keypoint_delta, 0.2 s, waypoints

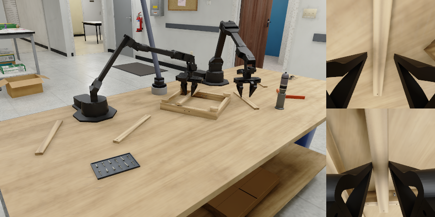R 144 455 1336, 0 100 -1, 89 -1 -46, 28. L 483 479 1397, 0 100 0, -99 0 -13, 50. Camera 512, 0 37 93, 100 0 0

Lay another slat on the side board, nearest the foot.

R502504500508500496492500504 L502512499496500498504500498
